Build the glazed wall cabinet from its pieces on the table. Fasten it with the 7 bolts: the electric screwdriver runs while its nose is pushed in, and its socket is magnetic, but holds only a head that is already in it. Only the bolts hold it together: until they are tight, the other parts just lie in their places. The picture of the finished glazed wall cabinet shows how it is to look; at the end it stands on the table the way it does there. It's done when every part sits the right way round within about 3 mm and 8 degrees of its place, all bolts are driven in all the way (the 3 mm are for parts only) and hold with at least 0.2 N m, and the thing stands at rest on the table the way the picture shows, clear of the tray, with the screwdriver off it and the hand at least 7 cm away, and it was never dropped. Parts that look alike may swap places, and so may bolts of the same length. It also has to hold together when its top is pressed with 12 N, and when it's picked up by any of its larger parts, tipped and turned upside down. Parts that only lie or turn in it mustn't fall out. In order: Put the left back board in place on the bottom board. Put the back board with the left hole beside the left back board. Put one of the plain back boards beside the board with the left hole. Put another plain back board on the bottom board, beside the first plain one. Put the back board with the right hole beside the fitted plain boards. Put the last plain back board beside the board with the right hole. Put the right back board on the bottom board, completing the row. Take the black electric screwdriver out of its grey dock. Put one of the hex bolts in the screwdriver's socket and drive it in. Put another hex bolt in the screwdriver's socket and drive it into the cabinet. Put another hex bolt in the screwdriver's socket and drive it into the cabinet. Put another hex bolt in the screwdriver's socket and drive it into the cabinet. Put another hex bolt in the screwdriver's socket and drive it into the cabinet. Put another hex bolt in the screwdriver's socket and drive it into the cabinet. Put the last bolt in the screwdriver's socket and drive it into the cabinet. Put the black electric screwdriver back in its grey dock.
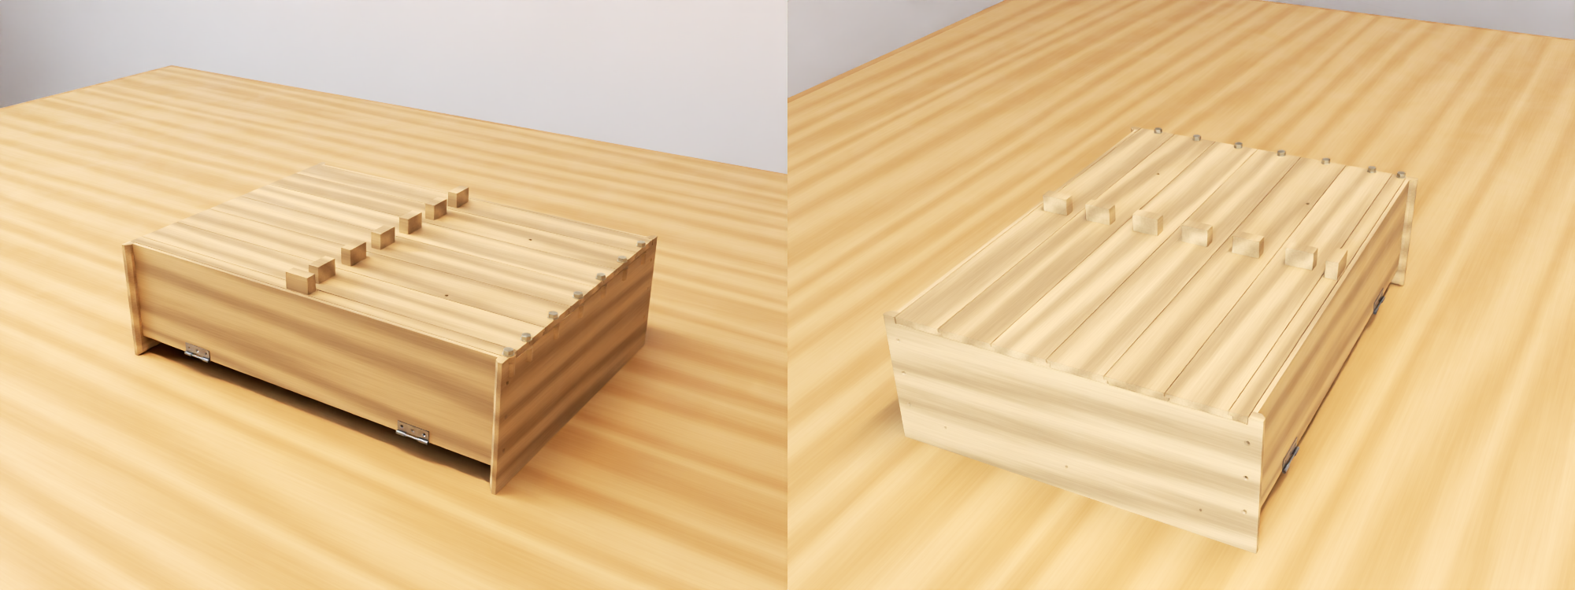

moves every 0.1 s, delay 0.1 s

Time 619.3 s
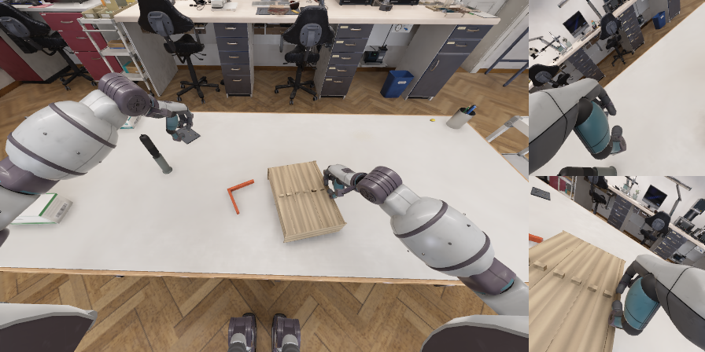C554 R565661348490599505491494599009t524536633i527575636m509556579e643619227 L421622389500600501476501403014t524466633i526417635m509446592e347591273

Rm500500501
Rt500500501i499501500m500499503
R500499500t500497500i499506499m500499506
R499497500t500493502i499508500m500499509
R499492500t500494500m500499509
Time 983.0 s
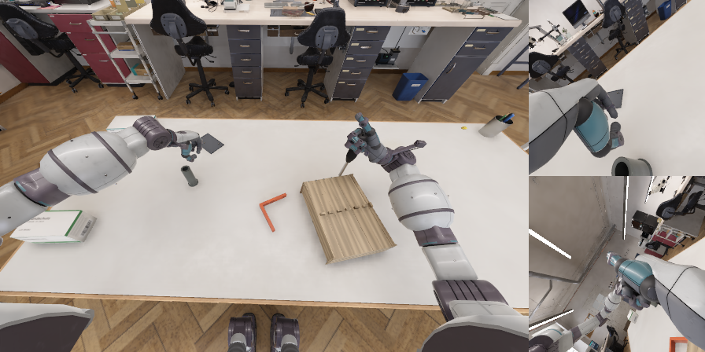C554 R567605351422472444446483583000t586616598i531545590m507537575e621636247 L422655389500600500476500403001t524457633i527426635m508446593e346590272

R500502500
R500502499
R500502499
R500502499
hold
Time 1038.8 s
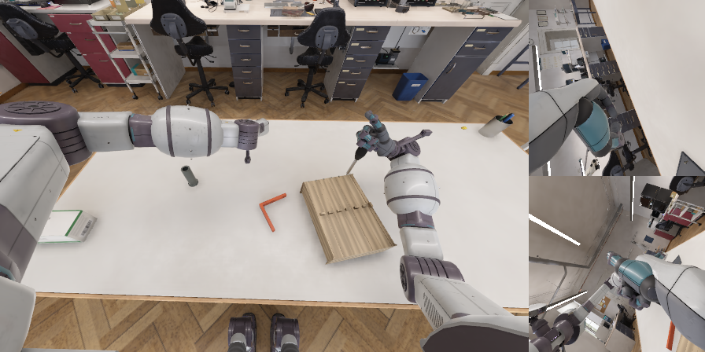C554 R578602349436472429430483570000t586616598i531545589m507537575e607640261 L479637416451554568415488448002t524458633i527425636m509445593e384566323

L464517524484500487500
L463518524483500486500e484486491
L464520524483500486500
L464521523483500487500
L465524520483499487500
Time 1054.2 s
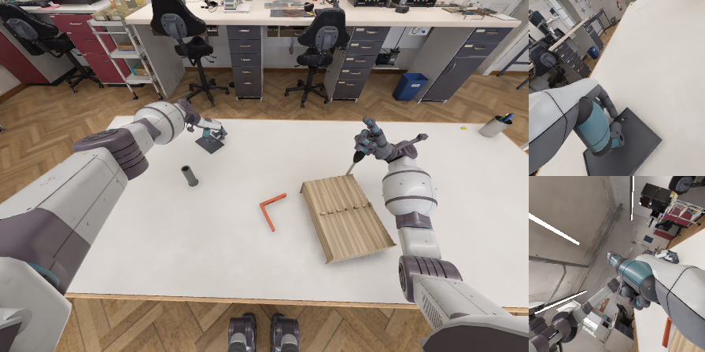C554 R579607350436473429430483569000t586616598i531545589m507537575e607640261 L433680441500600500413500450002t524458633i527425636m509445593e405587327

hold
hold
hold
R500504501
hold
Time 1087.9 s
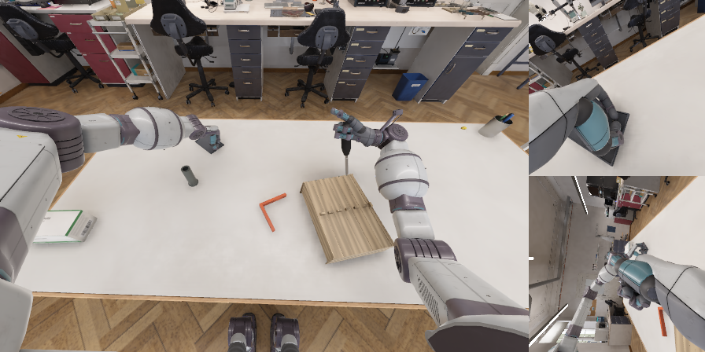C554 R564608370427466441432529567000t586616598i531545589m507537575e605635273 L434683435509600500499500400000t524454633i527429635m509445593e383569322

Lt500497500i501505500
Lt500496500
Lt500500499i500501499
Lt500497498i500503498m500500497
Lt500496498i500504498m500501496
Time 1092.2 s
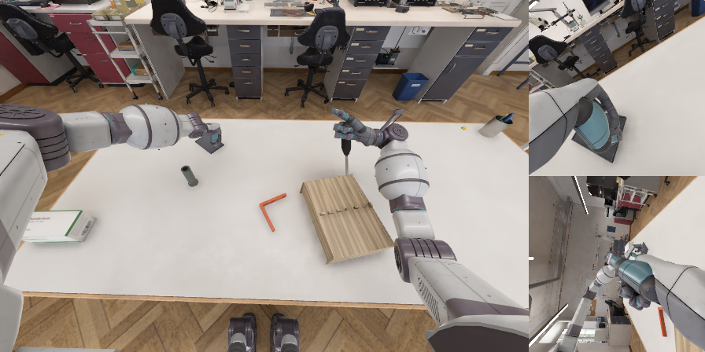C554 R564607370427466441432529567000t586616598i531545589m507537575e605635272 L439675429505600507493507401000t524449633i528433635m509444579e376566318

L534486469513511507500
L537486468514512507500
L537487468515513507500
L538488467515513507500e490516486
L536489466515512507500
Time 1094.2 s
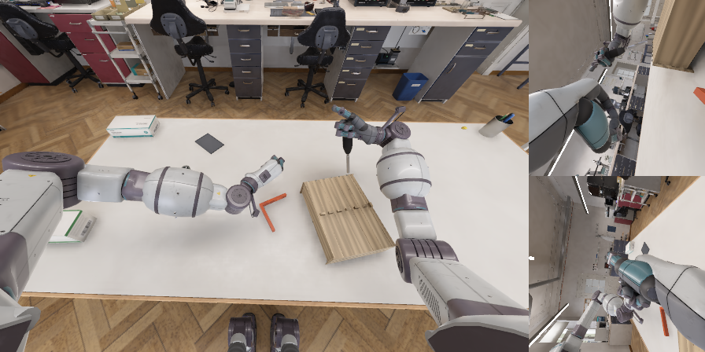C554 R564602368427466440432528567000t586616598i531545589m507537575e606635271 L510647369509544589417552482000t524449633i528433635m509444579e377588310

R496472469506503503500 L536489469515512507500
R495469458508503504500 L536488471515513507500
R496468453509504505500 L535488472515512508500e518501513
R496467450510504506500 L534488472515512508500
R496468451510504506500 L535489472515512507500t501497499e521497515
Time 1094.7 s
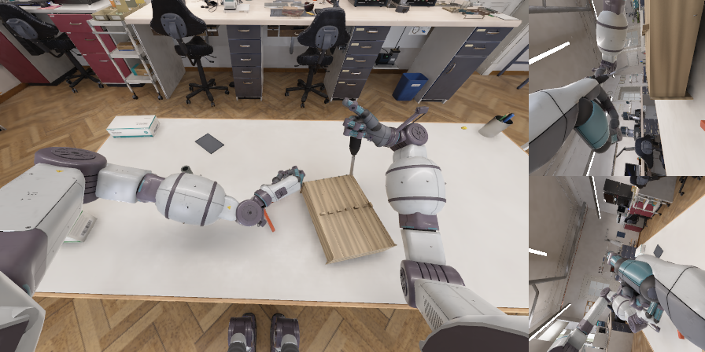C554 R561587348426469441435514575000t586616598i531545589m507537575e607643254 L528640354524522595410542513000t524449633i528433635m509444579e386590316

R496467451510503506500 L534490472514512507500
R496467451510503506500 L535489472514513507500e523495516
R496468451510503506500 L534489470514513508500i501503499
R495469452509503506500 L533488470515512508500e524492516
R494471457509503505500 L533487470515512507500
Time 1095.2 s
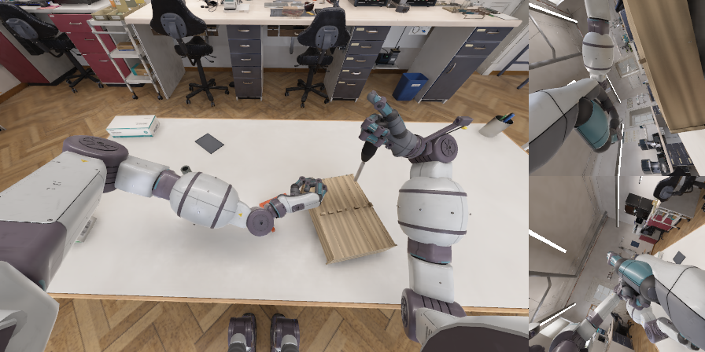C554 R559571324425472441440494579000t586616598i531545589m507537575e602649238 L546633339542502591411523540000t524449633i528434635m509444579e397588323

R494475464508503505500 L533487471515512507500e527488516
R496483474505502503500 L533489472514512507500
R498489484503501502500 L532488475514512507500e529483518
R500495493502500501500 L531488480512511507500
R500498498 L528487486510509506500
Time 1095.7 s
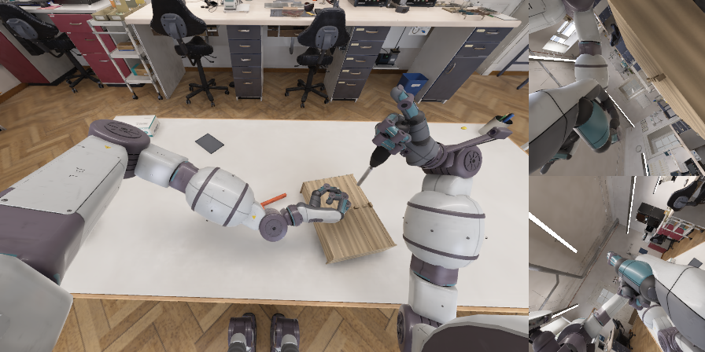C554 R557563312424473441443485581000t586616598i531545589m507537575e599652232 L563627325560487579420501560000t524449633i528434635m509444579e412581331

L523489493507506504500e521485511
L516491499504504502500
L510493502
L505495503
hold
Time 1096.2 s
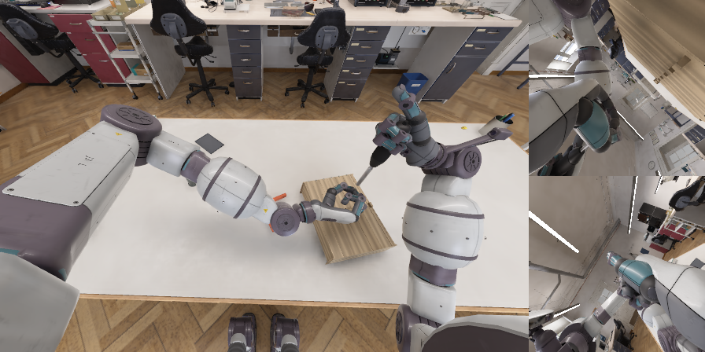C554 R557563312424473441443484581000t586616598i531545589m507537575e598652232 L571623324565483574424493565000t524449633i528434635m509444579e418577334

hold
L500500500
hold
hold
Lt501496498
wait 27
R498499501501504499500
R496500504501512499500
R495500505501517500500
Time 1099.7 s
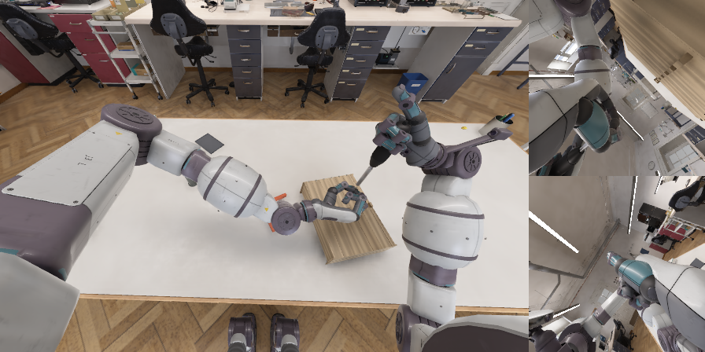C554 R556563312422473444446484582000t586616598i531545589m507537575e597653230 L571622324565484574424494565000t524449633i528434635m509444579e418577334

R495499506500519500500
R495499507500520500500
R496499508500520499500
R497499506500515499500
R499499502500508499500
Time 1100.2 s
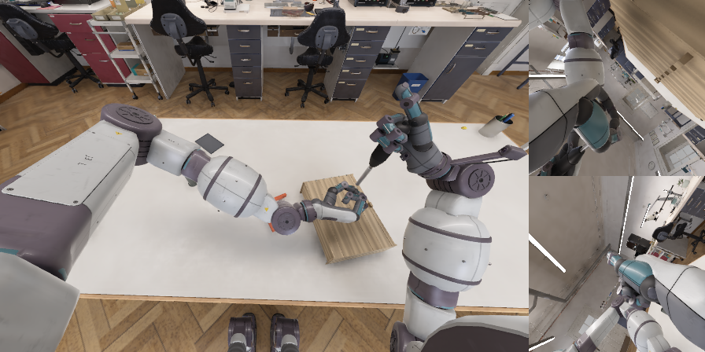C554 R554563317408473471475484595000t586616598i531545589m507537575e591656220 L571622324565484574424494565000t524449633i528434635m509444579e418577334

Li500503499
hold
hold
hold
hold
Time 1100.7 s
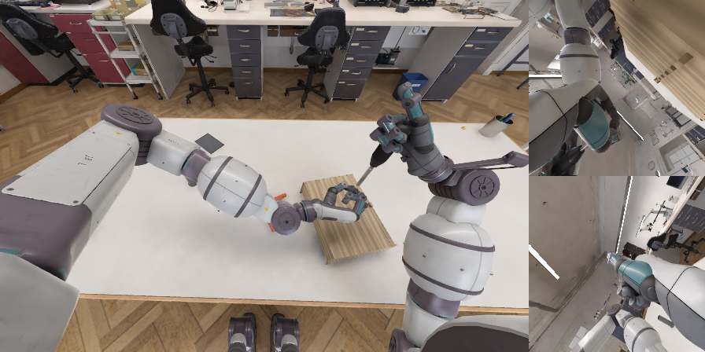C554 R554563318407473475479484596000t586616598i531545589m507537575e590656219 L571622324565484574424494565000t524449633i528434635m509444579e418577334

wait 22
L500498499499496498500
L501495498498492494500
L502494497497489492500e509526493
R500499500 L501494498497488492500
L500495499497491494500
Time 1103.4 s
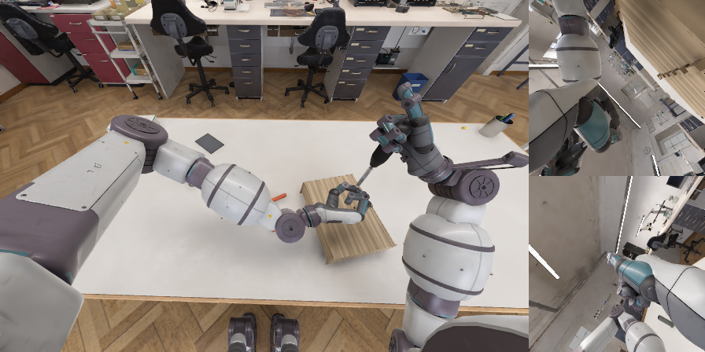C554 R554563318407473475479484596000t586616598i531545589m507537575e590656219 L571620324553481583416503555000t524449633i528434635m509444579e421585332

L500497499
L500496500
L500497501
L501498501
L501498501
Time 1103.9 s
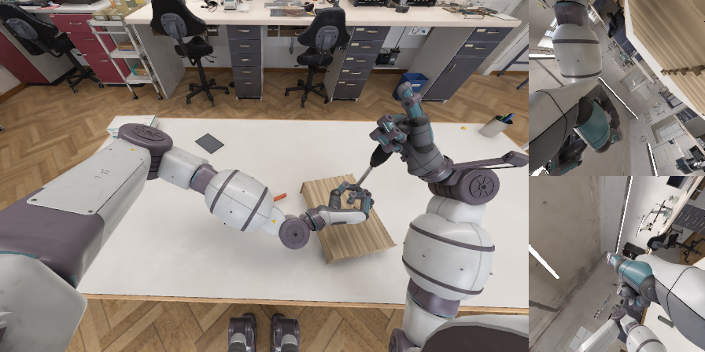C554 R554563318407473475479484596000t586616598i531545589m507537575e590656219 L571619324550481585414506551000t525449633i528434635m509444579e421588331

L501499501
L501499502
L500499501496500503500
L500498500491499507500e501482507
L499496499488499509500
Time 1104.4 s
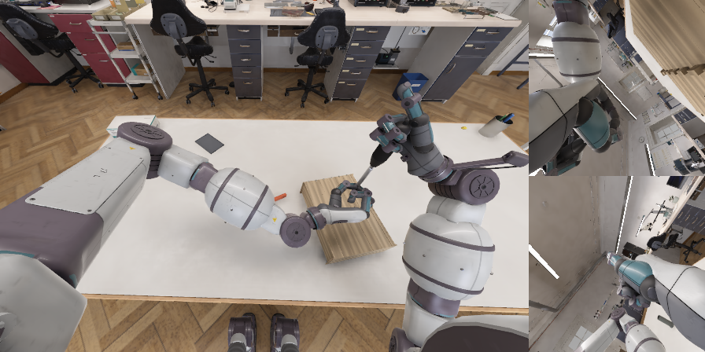C554 R554564318407473475479484596000t586616598i531545589m507537575e590656219 L571619325550488586414505551000t525449633i528434635m509444579e422585332

L499496497487499510500
L499497497486499510500e504472511
L499497498486499510500
L499498499489500507500
L499498499493500505500
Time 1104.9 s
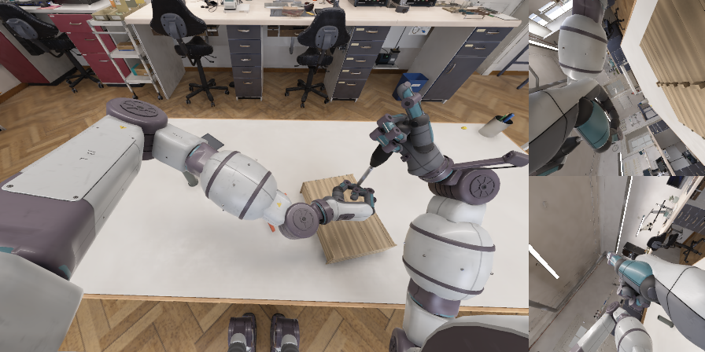C554 R554563318407473475479484596000t586616598i531545589m507537575e590656219 L571618324549514586413502549000t525449633i528434635m509444579e423572336

L499500499
L500502499498499502500
L500505499
L500506499e502501500
L500508500
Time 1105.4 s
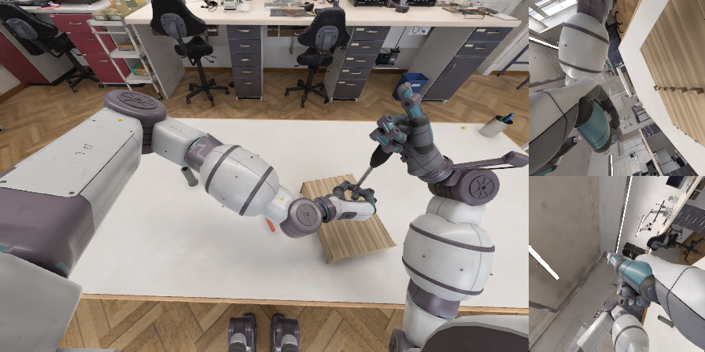C554 R554564318407472475479485597000t586616598i531545589m507537575e590656218 L571620323548519586412501548000t525449633i528434635m509444579e425570337

L500508500
L500507500t500497498m500500501
L500504500t500496498i500503499
L500501500
Lm500500499
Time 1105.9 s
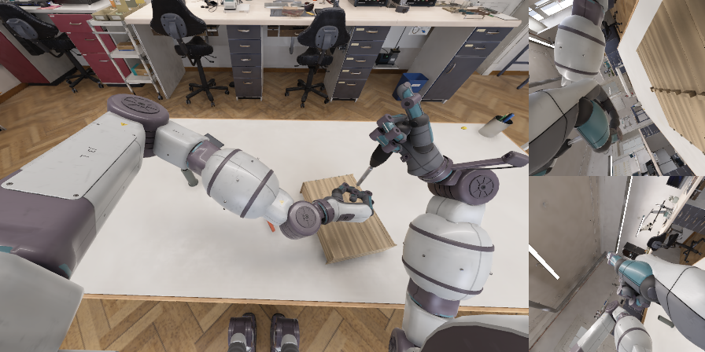C554 R554564318407473475479484596000t586616598i531545589m507537575e590656219 L571623324547519586412501548000t524449633i528435635m509444580e425572337

hold
hold
Lm500500501
hold
hold
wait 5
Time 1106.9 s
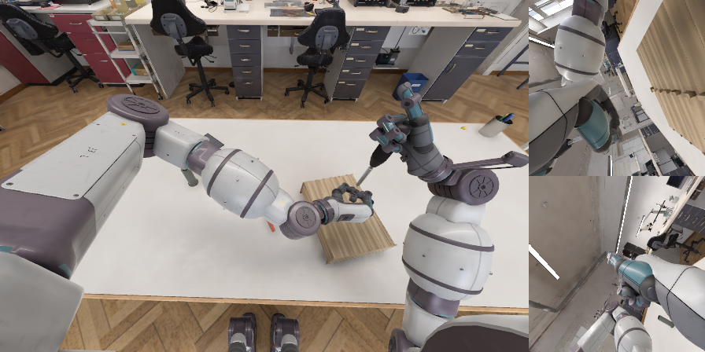C554 R554564318407473475479484596000t586616598i531545589m507537575e590656219 L571623324547519586412501548000t524449633i528435635m509445580e425572337

hold
hold
hold
hold
hold
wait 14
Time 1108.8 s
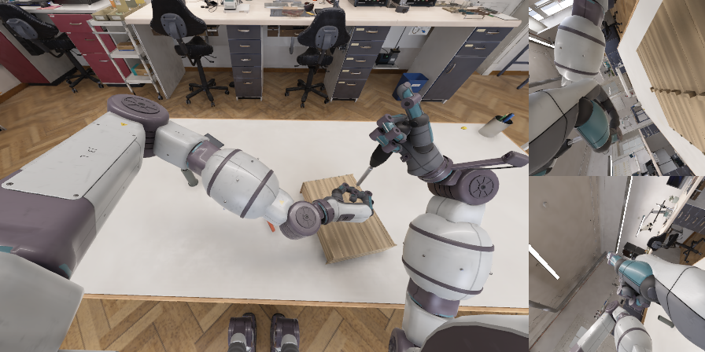C554 R554564318407473475479484596000t586616598i531545589m507537575e590656219 L571623324547519586412501548000t524449633i528435635m509445580e425572337

hold
hold
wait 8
L499500498t500497498i500502499m500500501
L497498494t500501499i500498500m500500502
L494497488t500507500i499492500m500501509e498499500
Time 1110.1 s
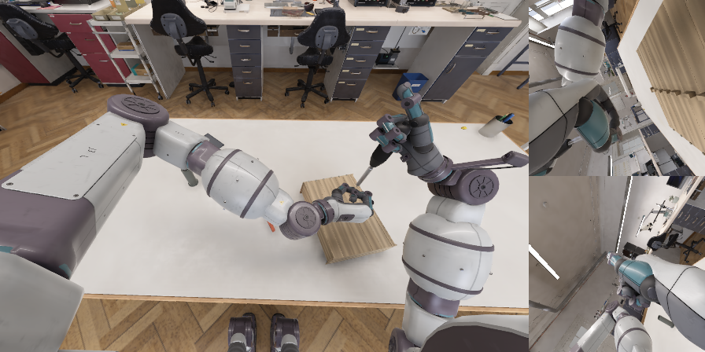C554 R554564318407473475479484596000t586616598i531545589m507537575e590656219 L570623323547519586412501548000t524449633i528435635m509445581e424573336

L491495482t500510501i499490501m500503509
R501499501 L489496483t500502501i500498501m500501509
R504499506 L488499492498498499500t500502500i500499500m500499506
R508499513500499499500 L486503504497495497500t500502500i500499500e486509495
R513500523500497499500 L480505513495492495500i499497500
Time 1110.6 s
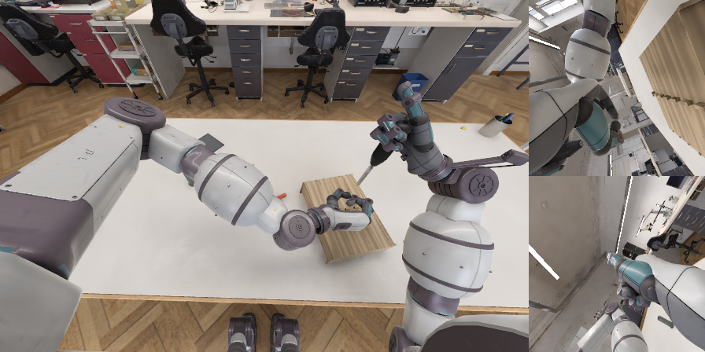C554 R555564320407473475478484596000t586616598i531545589m507537575e592656221 L565622318545520587411503546000t524456633i527428635m509446593e421575336

R518504531500496498500 L473507518493489494500t500502500
R523510538500496498500 L466508521491487492500e464522483
R524516540500496498500 L463510523491485491500
R523523540500496499500 L462509523491485491500e465521480
R522529537500496499500 L462509523490484491500
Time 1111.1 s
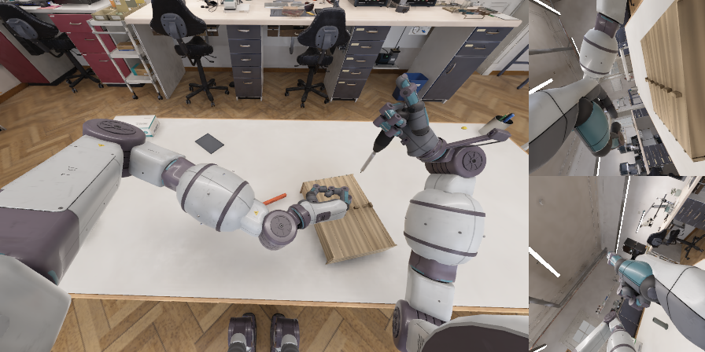C554 R566570338409473468471485595000t586616598i531545589m507537575e598651237 L548626329529529591405521523002t524458633i527426636m509445593e404585327

R521536533500496499500e499495523 L462510523490484491500e468515479
R520540529501496499500 L461511524490484491500
R517542526501497500500 L461511524491484491500e471510479
R515543524501497499500 L461512524490484491500
R511540520501498499500 L462511524490484491500
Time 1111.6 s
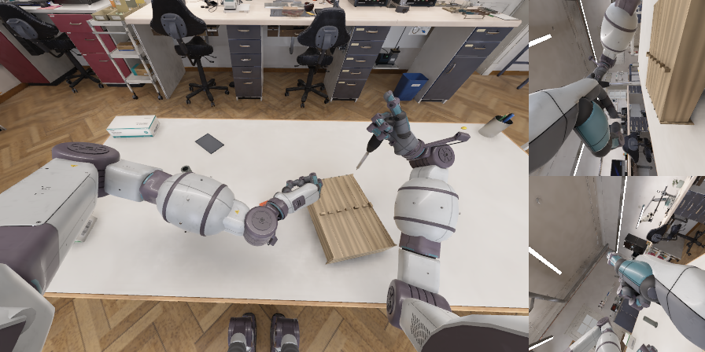C554 R576590352412472462466484593000t586616598i531545589m507537575e597650247 L528632341510543590407537492002t524458633i527426636m509445593e388591316

R509533515501498499500 L462511524490485491500e476506481
R506526509 L460510524491485491500
R504516505 L459509525491484492500e477499484
R501509502 L460509525490484492500
R500504500 L461509525490484492500e482497486
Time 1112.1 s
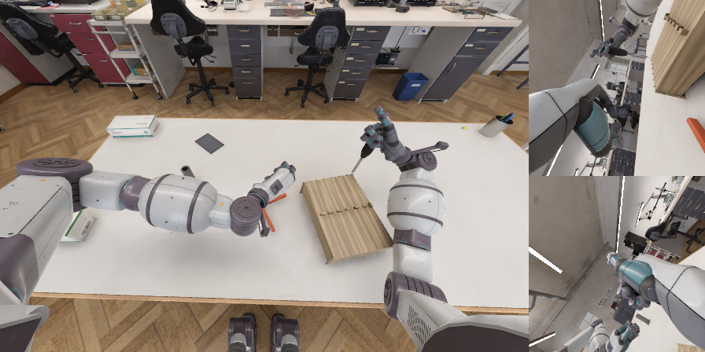C554 R579602357412472461464484592000t586616598i531545589m507537575e597649251 L508638353494558581420546461002t524458633i527426636m509445593e376592307

L462510525490484491500
L462508526490484491500e483496488
L461510524490484491500
L460510524490485492500e484494489
L460510524490485492500
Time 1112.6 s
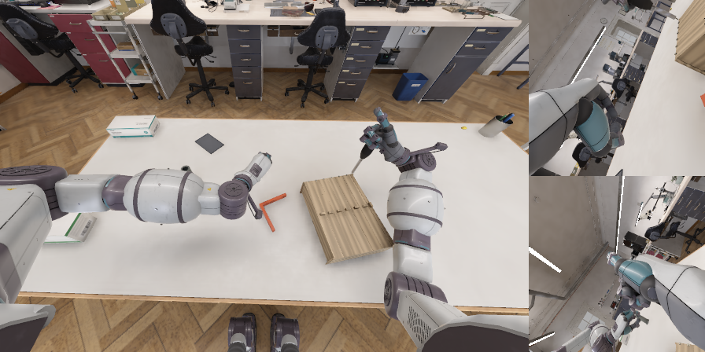C554 R579602357412472461464484592000t586616598i531545589m507537575e597649251 L488644365485574566441547434002t524458634i527426636m509445593e367590300

L460508526490484491500e486491491
L461510525489484491500
L460509526490484492500
L460510526490485492500e489492492
L459510527490485491500
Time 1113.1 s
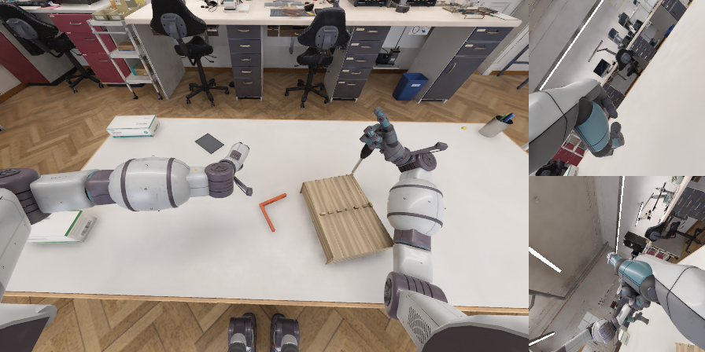C554 R579602357412472461464484592000t586616598i531545589m507537575e597649251 L468649378481587546468539414002t524458634i527426636m509445593e361586296

L458510527490484491500
L459512526490484491500e493492495
L459510526490484492500
L459509526490485492500
L459511524489485491500
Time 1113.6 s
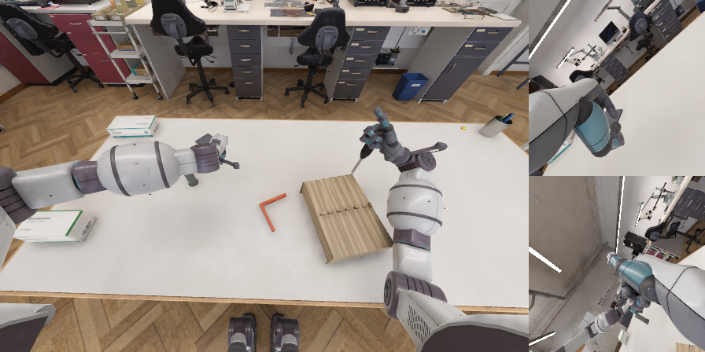C554 R579603357412472461464484592000t586616598i531545589m507537575e597649251 L447655391485596525499525403002t524458634i527426636m509445593e357583294

L458511525490485491500e496493500
L458510526490484491500
L460510525491485492500
L465509522492487493500
L471507517493489494500
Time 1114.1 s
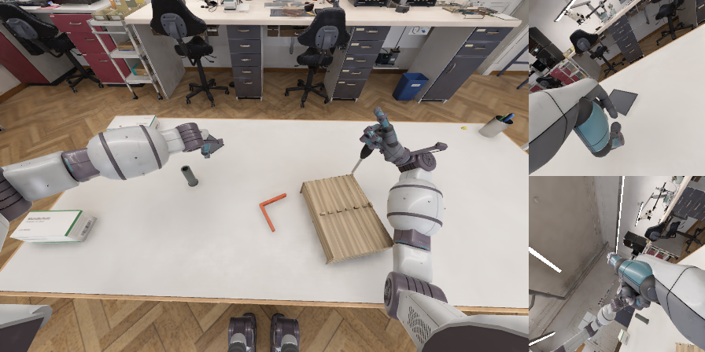C554 R579602357412472461464484592000t586616598i531545589m507537575e597649251 L428661402496600505526506404002t524458634i527426636m509445593e356581294

L479504512495492496500e502496504
L487501508497495497500
L495500504
hold
hold
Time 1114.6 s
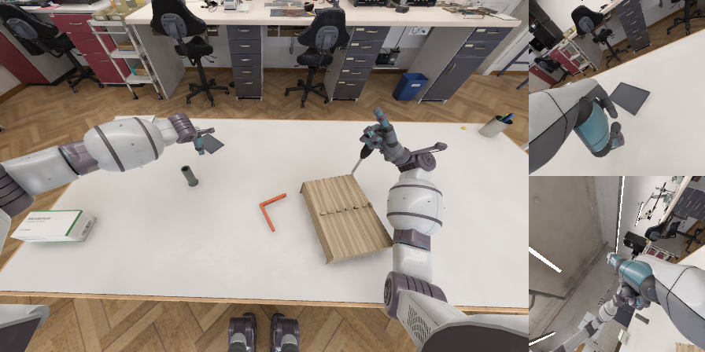C554 R579603357412472461464484592000t586616598i531545589m507537575e597649251 L422663406501600500534499406002t524458634i527426636m509445593e357580295

hold
L499500500
hold
hold
Re510497497
Re523492492
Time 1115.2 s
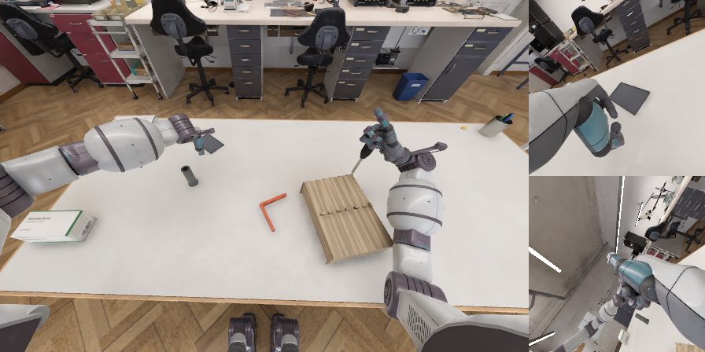C554 R579603357412472461464484592000t586616598i531545589m507537575e598649250 L422663406501600500534500406002t524458634i527426636m509445593e357580295

R500499499501500499500e533488488
Re536485488
Re535484488
Re534482490
Re533481491
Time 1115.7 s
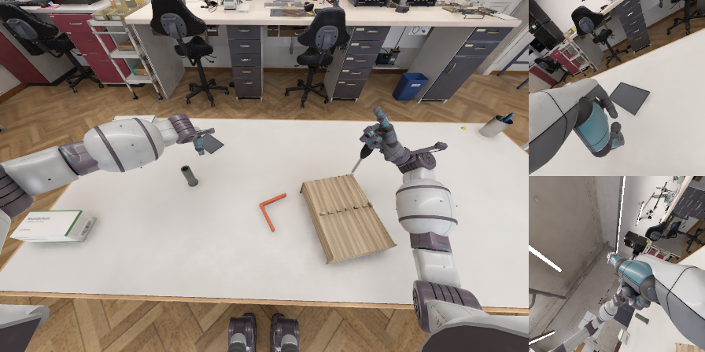C554 R579602357412473460464483592000t586616598i531545589m507537575e614641245 L422662406501600500534500406002t524458634i527426636m509445593e357580295

R500500500e532479492
Re531478494
Re527480495
hold
hold
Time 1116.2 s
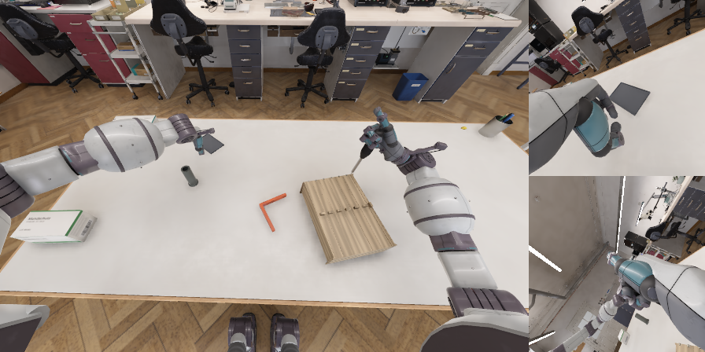C554 R579603357412473461464484592000t586616598i531545589m507537575e627633242 L422663406501600500534500406002t524458634i527426636m509445593e357580295

hold
hold
hold
hold
hold
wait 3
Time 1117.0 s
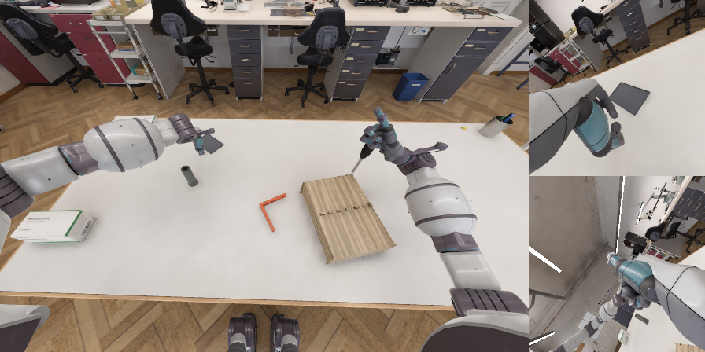C554 R579603357412473461464484592000t586616598i531545589m507537575e627633242 L422662406501600500534500406002t524458634i527426636m509445593e357580295

hold
hold
hold
hold
hold
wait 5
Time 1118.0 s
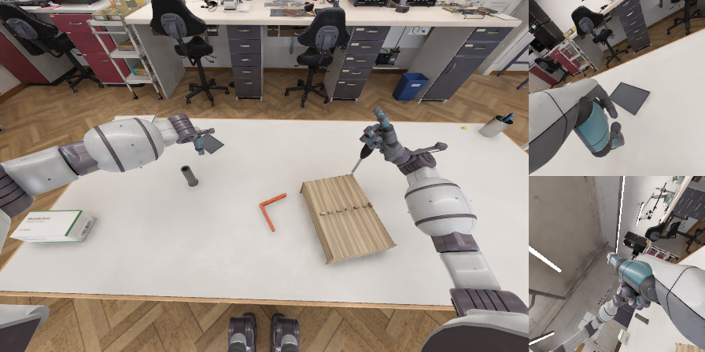C554 R579603357412473461464484592000t586616598i531545589m507537575e627633242 L422662406501600500534500406002t524458634i527426636m509445593e357580295

hold
hold
hold
hold
hold
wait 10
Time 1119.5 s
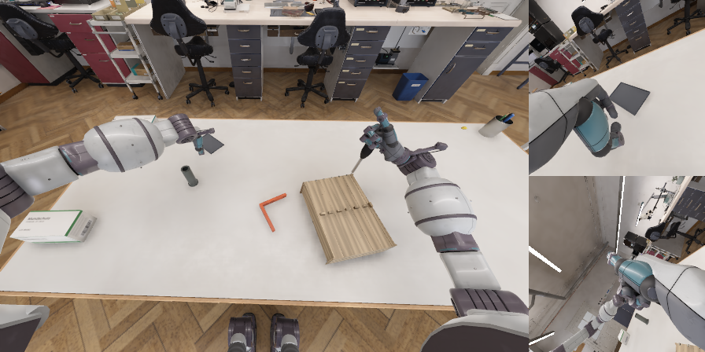C554 R579603357412473461464484592000t586616598i531545589m507537575e627633242 L422662406501600500534500406002t524458634i527426636m509445593e357580295

hold
R500500499
R499502497e496504498
R499503497
R499503498e490508500
hold
R499501500
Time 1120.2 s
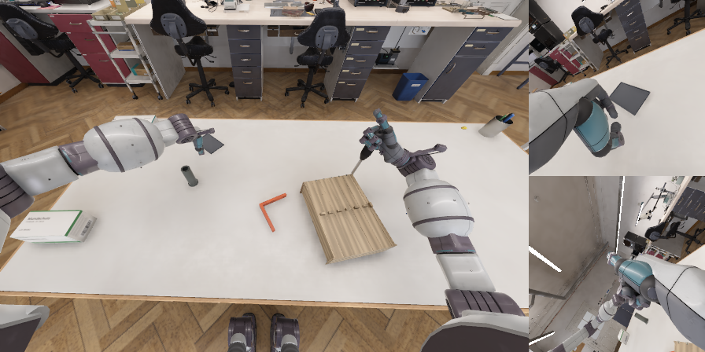C554 R579604356412473461464484592000t586616598i531545589m507537575e623636242 L422662406501600500534500406002t524458634i527426636m509445593e357580295

hold
hold
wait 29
R501498500
hold
R500497500
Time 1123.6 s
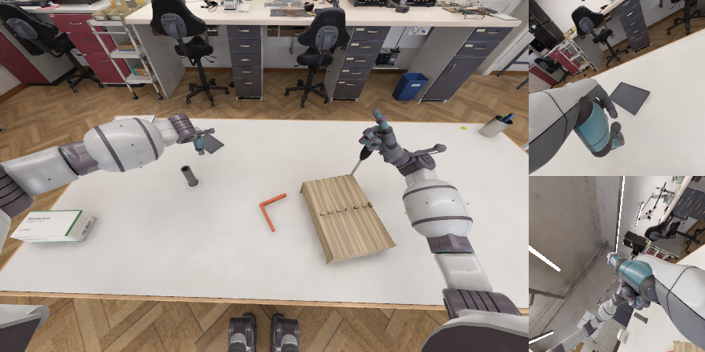C554 R579604356412473461464484592000t586616598i531545589m507537575e624635242 L422662406501600500534500406002t524458634i527426636m509445593e357580295

R499498500
R499500500
R499502499
hold
hold
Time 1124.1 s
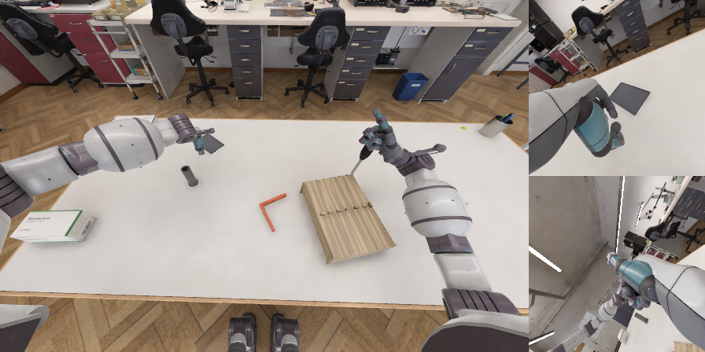C554 R579604356412473461464484592000t586616598i531545589m507537575e623636241 L422662406501600500534500406002t524458634i527426636m509445593e357580295

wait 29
R500499500
R500498500
R501498500
R501498501500500500500
R501500500
R500501500
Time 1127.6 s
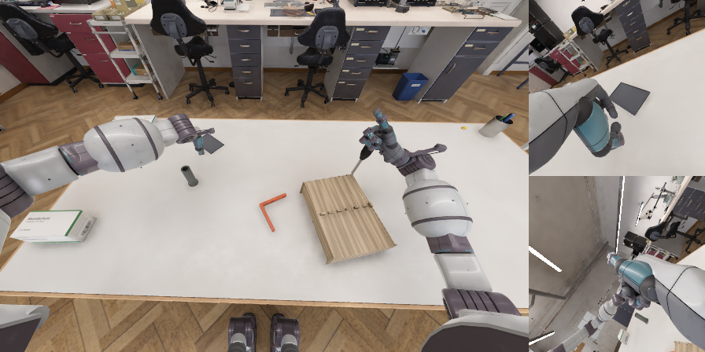C554 R579604356412473461464484592000t586616598i531545589m507537575e623636242 L422662406501600500534500406002t524458634i527426636m509445593e357580295

R500502500
hold
R500501500
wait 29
R500500500
R500498500
R501498501
hold
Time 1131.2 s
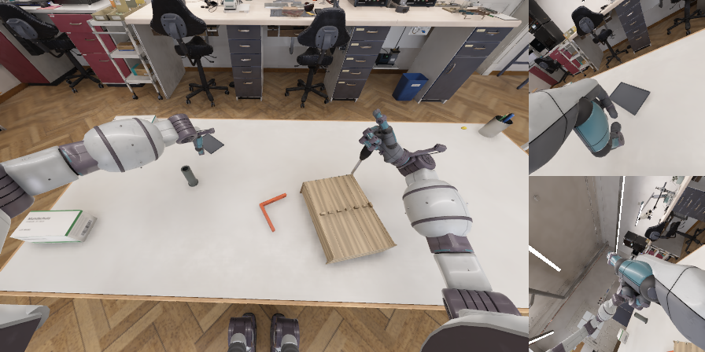C554 R579604356412473461464484592000t586616598i531545589m507537575e623635242 L422662406501600500534500406002t524458634i527426636m509445593e357580295

R501500501
R500501500
R500502500
hold
hold
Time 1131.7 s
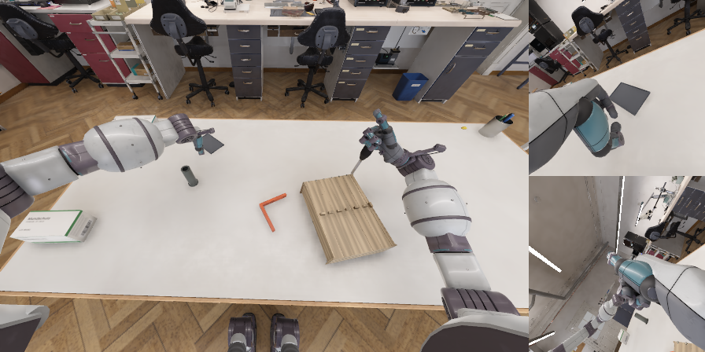C554 R580604357412472461464484592000t586616598i531545589m507537575e623636242 L422662406501600500534500406002t524458634i527426636m509445593e357580295

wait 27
R500500500
R500501500
R500502500
R500502499
hold
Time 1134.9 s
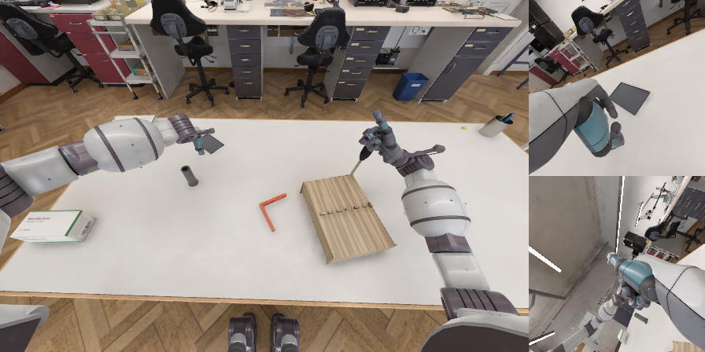C554 R580605357412472461464484592000t586616598i531545589m507537575e623636242 L422662406501600500534500406002t524458634i527426636m509445593e357580295

R500501499
hold
hold
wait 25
R500502500
R500503500
